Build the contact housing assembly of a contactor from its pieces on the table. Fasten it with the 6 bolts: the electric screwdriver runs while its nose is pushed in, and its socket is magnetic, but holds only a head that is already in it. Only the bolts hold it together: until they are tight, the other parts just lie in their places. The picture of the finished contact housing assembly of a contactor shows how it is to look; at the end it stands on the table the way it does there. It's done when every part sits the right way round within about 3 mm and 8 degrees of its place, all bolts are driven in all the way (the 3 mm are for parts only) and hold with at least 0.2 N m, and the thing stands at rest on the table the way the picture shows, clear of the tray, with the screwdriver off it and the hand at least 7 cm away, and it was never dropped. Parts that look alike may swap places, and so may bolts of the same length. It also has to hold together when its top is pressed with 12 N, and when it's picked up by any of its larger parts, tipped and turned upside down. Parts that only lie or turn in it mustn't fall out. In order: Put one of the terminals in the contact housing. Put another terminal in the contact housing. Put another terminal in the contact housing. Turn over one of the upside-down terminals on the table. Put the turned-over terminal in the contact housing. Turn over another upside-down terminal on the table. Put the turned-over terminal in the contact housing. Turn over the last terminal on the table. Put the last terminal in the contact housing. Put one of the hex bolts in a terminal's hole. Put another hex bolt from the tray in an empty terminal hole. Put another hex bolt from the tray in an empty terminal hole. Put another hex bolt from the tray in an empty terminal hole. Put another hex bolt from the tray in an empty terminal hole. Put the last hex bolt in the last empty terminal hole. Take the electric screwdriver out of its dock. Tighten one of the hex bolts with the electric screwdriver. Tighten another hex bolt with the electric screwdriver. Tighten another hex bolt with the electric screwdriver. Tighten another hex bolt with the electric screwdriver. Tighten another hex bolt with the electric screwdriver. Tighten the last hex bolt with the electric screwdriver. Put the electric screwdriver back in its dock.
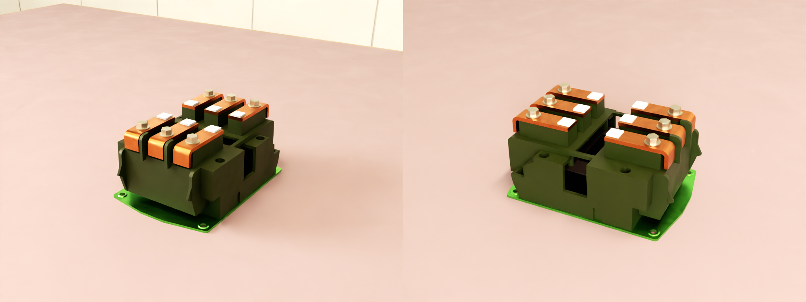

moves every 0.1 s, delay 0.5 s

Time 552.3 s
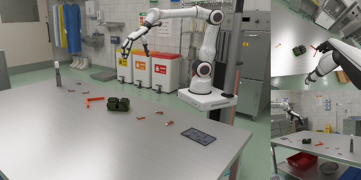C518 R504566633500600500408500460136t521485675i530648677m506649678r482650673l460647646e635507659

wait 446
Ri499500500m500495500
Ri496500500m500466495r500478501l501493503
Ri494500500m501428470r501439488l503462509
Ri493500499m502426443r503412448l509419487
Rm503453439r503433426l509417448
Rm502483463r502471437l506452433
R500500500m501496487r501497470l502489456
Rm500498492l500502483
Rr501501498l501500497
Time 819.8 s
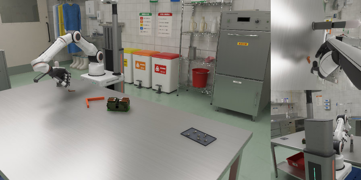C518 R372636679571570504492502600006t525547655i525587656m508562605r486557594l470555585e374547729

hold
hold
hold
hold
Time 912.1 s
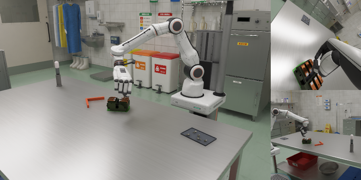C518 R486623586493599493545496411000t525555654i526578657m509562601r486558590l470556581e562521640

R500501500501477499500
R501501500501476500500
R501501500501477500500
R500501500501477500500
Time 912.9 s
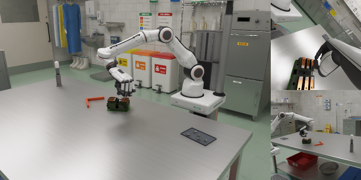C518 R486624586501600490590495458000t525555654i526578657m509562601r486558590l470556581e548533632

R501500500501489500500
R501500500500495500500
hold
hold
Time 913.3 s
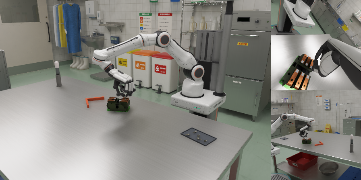C518 R486624586505600492600494494000t525555654i526578657m509562601r486558590l470556581e543540625

hold
hold
hold
hold
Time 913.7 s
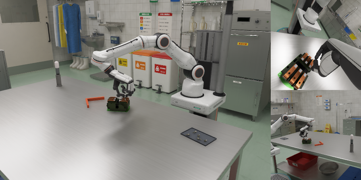C518 R486624586506600493600494508000t525555654i526578657m509562601r486558590l470556581e543542623

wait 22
R500500501
R500502502
hold
hold
hold
hold
hold
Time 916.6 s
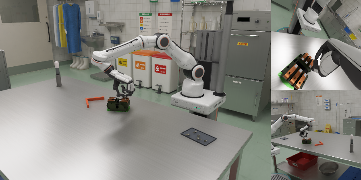C518 R486625587506600493600494508000t525555654i526578657m509562601r486558590l470556581e542542624

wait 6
R501500500
R501502500
R501503500
hold
hold
hold
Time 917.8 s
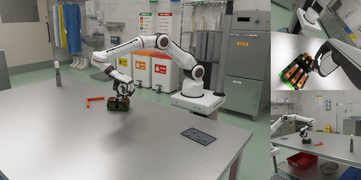C518 R486625587506600493600494508000t525555654i526578657m509562601r486558590l470556581e542542624

hold
hold
hold
hold
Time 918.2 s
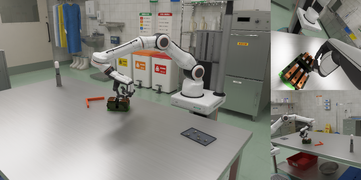C518 R486626587506600493600494508000t525555654i526578657m509562601r486558590l470556581e542542623

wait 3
R501500501
hold
R500500501
R500501500
R501502500
R501502500
R501501501
hold
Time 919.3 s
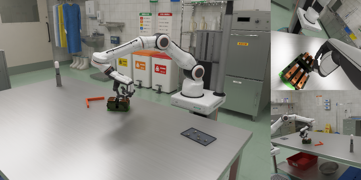C518 R486627587506600493600494508000t525555654i526578657m509562601r486558590l470556581e542542624

hold
hold
hold
hold
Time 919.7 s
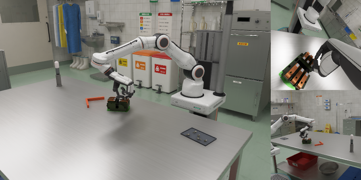C518 R486628587506600493600494508000t525555654i526578657m509562601r486558590l470556581e542543623

hold
Rt500501500i500499500
Rt500499500i500501500
R501497500
R501494500
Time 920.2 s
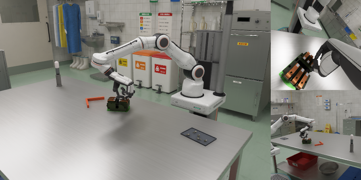C518 R486628587506600493600494508000t525555654i526578657m509562601r486558590l470556581e542543623

R501492500i500502500m500500502r500500502l500500501
R501491499i500501500m500500503r500499503l500500502
R501489496m500500503l500500503
R501489494r500500502
R501491492m499500502
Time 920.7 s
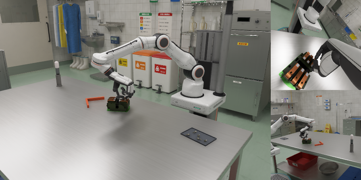C518 R486627587506600493600494508000t524554654i526579657m509562601r486558590l470556581e542542623

R501494493
R502497497
hold
hold
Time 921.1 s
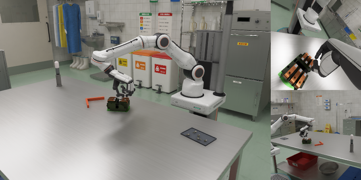C518 R486623586506600493600495508000t524554654i526580657m509562604r486557592l470556584e543542623

hold
hold
hold
hold
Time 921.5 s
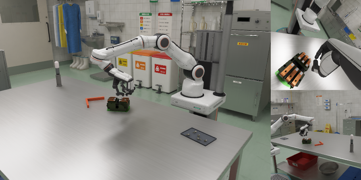C518 R486621583506600493600494508000t524554654i526580657m508562606r486557593l470556584e543542622

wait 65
R501498500
R501496499
R502494499
R505494498500502500500
R509493494500504500500t500497501i499503500
R514492491500506501500
R521493486500509501500t500497500
R529494480499512500500i500501500
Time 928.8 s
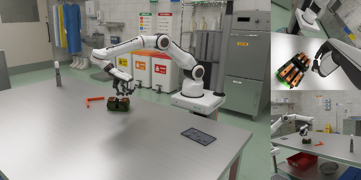C518 R486620583506600493600494508000t524554654i526580657m508562606r486557593l470556584e543542622

R535495474499515500500
R539496471499517501500
R541498469498519501500
R541501468498518500500
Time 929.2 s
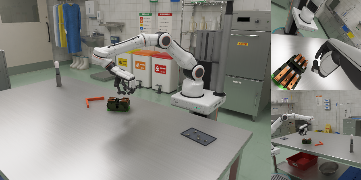C518 R490618581505600493600495502000t524552655i525582657m508562606r486557593l470556584e546539623

R542502468498518500500
R542503469498519500500
R542503469498519501500
R542504469498518501500
